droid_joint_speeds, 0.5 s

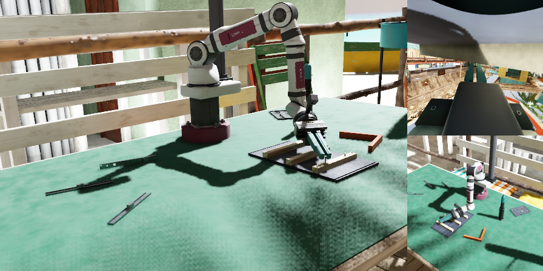R joints -24 64 113 -148 84 -27, 497 10 45, 81 -50 -30, 52 85 -1, 6. Camera 1165 -850 396, -78 56 -26, 60 80 -5

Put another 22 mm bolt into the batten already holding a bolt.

[0.00, 0.01, -0.01, 0.00, 0.00, 0.00, 0.74]
